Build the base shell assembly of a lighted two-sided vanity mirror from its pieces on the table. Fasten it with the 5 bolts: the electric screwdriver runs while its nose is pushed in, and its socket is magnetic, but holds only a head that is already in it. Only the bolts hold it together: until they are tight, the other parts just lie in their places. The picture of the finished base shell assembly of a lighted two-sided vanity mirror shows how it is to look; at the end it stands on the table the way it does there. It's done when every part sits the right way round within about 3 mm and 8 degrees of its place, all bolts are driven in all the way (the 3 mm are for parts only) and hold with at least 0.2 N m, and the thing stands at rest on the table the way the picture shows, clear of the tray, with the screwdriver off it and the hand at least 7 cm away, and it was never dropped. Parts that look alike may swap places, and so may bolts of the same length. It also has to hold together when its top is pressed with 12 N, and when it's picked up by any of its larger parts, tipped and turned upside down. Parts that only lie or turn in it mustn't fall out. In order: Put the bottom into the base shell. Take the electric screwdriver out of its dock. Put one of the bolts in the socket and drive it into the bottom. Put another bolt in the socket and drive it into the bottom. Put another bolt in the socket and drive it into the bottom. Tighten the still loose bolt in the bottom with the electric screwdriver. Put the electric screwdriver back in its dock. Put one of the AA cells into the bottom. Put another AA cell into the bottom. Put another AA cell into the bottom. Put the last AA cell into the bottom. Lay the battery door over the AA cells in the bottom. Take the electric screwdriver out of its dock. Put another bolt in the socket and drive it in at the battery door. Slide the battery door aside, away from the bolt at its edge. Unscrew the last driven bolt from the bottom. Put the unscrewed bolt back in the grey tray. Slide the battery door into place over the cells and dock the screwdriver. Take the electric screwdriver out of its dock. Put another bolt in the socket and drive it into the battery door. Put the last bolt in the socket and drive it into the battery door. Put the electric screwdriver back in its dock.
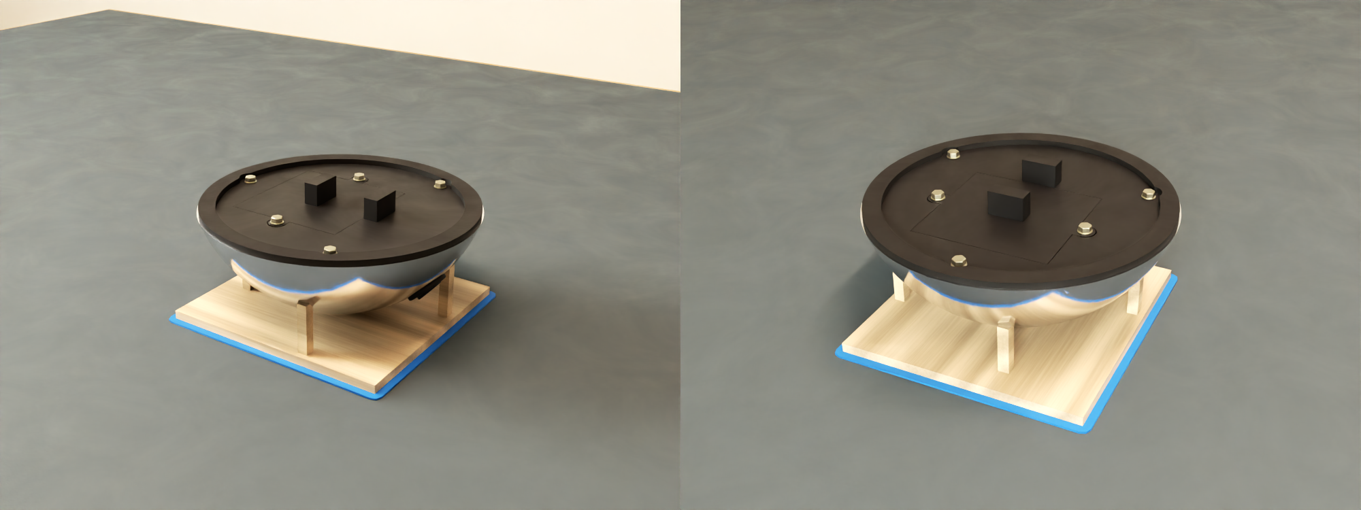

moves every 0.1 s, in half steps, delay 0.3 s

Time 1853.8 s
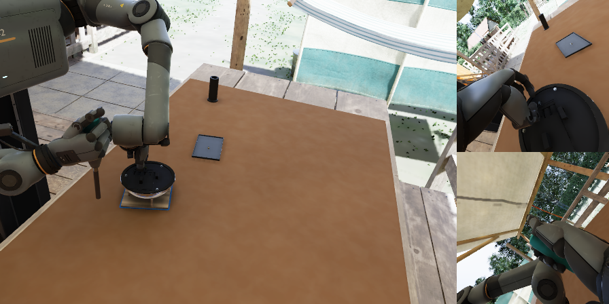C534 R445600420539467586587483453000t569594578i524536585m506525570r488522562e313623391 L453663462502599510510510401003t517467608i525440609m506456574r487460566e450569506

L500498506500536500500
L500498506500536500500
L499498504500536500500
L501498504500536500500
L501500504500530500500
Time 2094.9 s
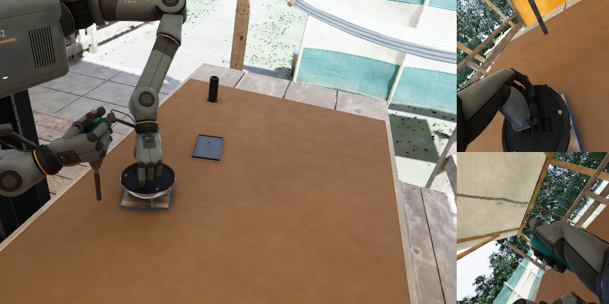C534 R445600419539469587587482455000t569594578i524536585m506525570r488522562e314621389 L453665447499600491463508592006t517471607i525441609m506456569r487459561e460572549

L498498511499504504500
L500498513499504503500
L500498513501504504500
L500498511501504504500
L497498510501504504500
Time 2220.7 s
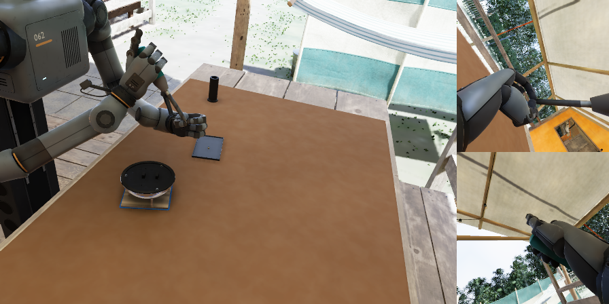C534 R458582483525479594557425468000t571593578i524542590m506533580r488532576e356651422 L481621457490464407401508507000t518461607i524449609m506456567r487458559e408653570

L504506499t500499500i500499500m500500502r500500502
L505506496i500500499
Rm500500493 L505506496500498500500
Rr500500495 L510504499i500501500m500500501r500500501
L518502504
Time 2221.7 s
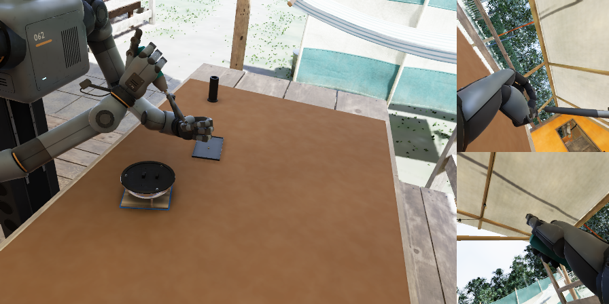C534 R458582483526479594558425468000t571593578i524542590m506532580r488531576e356651422 L487622458491464407401508506000t518460607i524450609m506456572r487459564e413652570

Ri500498493 L506496504
Lm500500501
Rm500500493
hold
hold
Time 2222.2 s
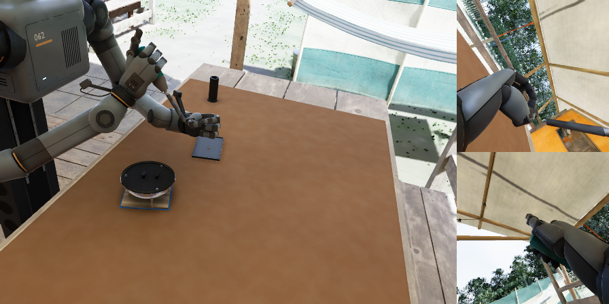C534 R458582483526479594558425468000t571593578i524541590m506532580r488531576e356651422 L490621459491464407401508506000t518460607i524450609m506456572r487459564e416651571

hold
hold
hold
hold
hold
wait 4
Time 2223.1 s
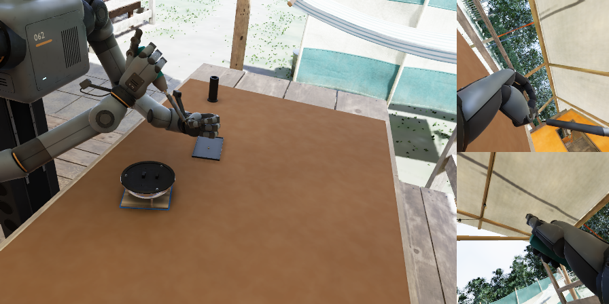C534 R458582483526479594558425468000t571594578i524541590m506532580r488531576e356651422 L490621459491464407401508506000t518460607i524450609m506456573r487459564e416651571

hold
hold
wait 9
L499500498502502499500t500498499i500502499m500500499
L501498496505508496500t500497498i500503498m500500497r500500498
L504498494509512495500r500500497
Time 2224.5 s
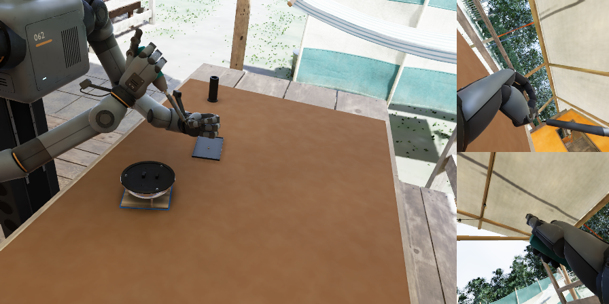C534 R458582483526479594558425468000t571594578i524541590m506532580r488531576e356651422 L490621459491464407401508506000t518460607i524450609m506456573r487459564e416651571

L504498494511516496500t501497499m500500497
L502498495515522495500m500500497r500500497
L502496493516526492500m500500497r500500497
L506496492518526491500m500500497r500499498
L506498492520528491500m500499498r500499498
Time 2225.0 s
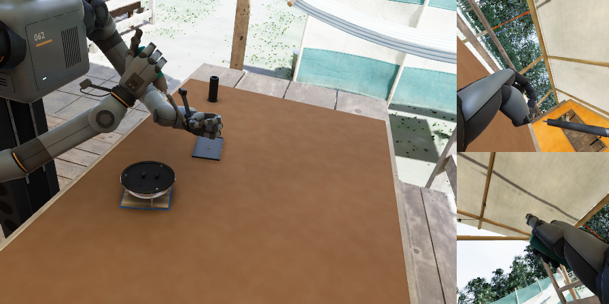C534 R458582483526479594558425468000t571594578i524541590m506532580r488531576e356651422 L490621458480471406402510517000t517459607i524451608m506456569r487459561e425646576

L503496490522528490500r500499499
L503496490522528490500
L503498490523528492500
L503496490522528490500
L502496489520528491500
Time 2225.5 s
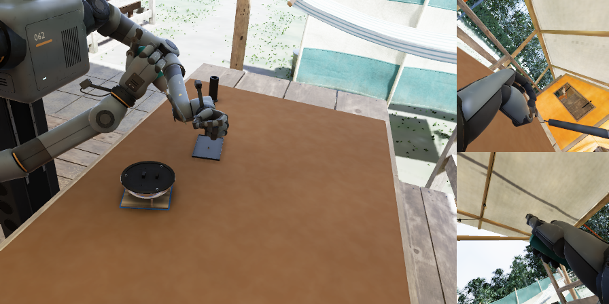C534 R458582483526479594558425468000t571594578i524541590m506532580r488531576e356651422 L491621455455491411411512543000t517459607i524451608m506455566r487458558e449621584

L500496487520528491500
L497496486522528490500
L499496485522530490500
L497496486522528490500
L495496487522528490500
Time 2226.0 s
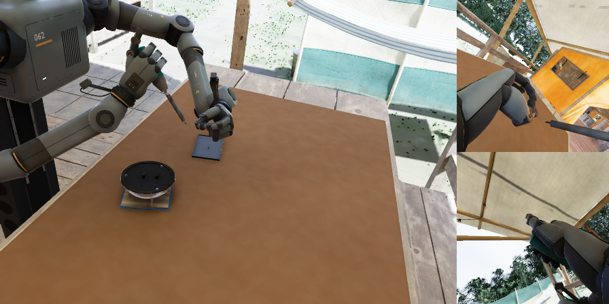C534 R458582483526479594558425468000t571594578i524541590m506532580r488531576e356651422 L490621453434511426426507567000t517459607i524451608m506455565r487458558e463597577

L495496487522528490500
L495496487520526491500
L495496487521524493500
L494496489519522493500
L493494492514520493500
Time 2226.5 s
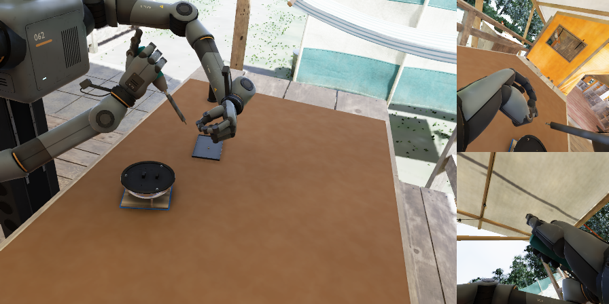C534 R458582483526479594558425468000t571594578i524541590m506532580r488531576e356651422 L489621450419530450446497584000t517459607i524451608m506455565r487458558e468582562

L494496494513516493500
L494496496511512496500
L495494498508510497500
L496496499504506499500
L496496499
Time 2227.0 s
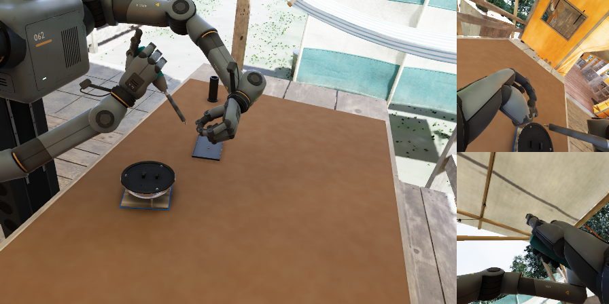C534 R458582483526479594558425468000t571594578i524541590m506532580r488531576e356651422 L488620449413541471463485592000t517459607i524451608m506455566r487458558e468576547

hold
hold
L500500500
hold
hold
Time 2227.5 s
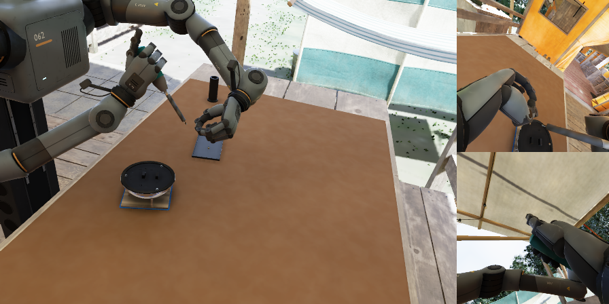C534 R458582483526479594558425468000t571594578i524541590m506532580r488531576e356651422 L487619449413542474465484592000t517459607i524451608m506455566r487458558e468576545

hold
hold
hold
hold
hold
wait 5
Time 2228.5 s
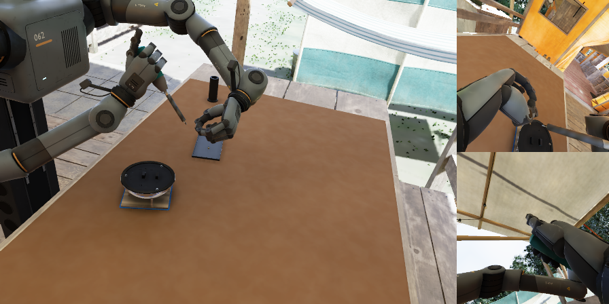C534 R458582483526479594558425468000t571594578i524541590m506532580r488531576e356651422 L487619449413542474465484592000t517459607i524451608m506455566r487458558e468576545

hold
hold
hold
hold
hold
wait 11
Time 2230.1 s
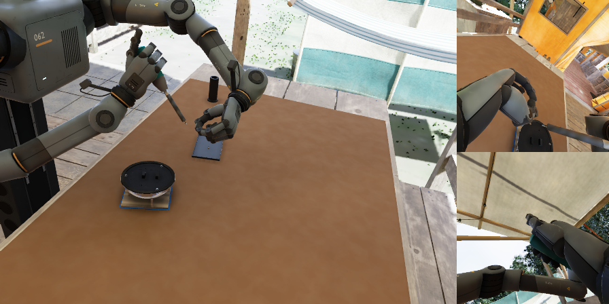C534 R458582483526479594558425468000t571594578i524541590m506532580r488531575e356651422 L487619449413542474465484592000t517459607i524451608m506455566r487458558e468576545

hold
hold
hold
hold
hold
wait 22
